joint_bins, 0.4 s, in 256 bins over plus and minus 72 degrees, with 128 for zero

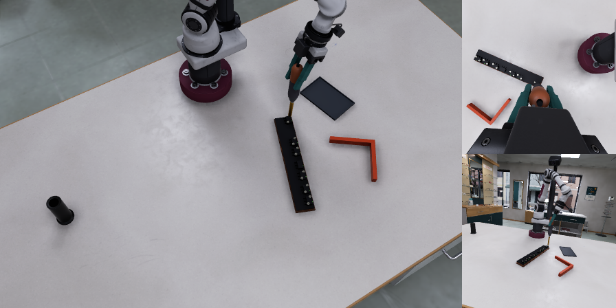R joints -39 14 112 -38 78 118, 266 139 200, -1 -32 -95, -100 6 -1, 32. Camera 888 -409 1184, -44 25 -86, 50 86 -1

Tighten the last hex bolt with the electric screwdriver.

128 128 128 128 128 128 1
